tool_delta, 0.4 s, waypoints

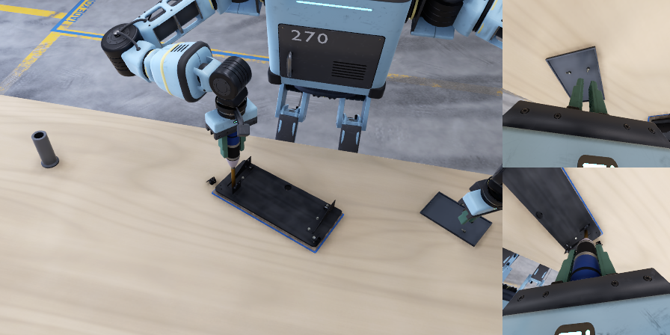R -41 801 827, -1 100 1, -84 0 -54, 35. L 526 909 704, -9 97 24, -95 -1 -31, 12. Base. Camera 959, 0 72 69, 100 -1 0

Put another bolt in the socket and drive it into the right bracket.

R499499494500500500490 L500500500 B500500500
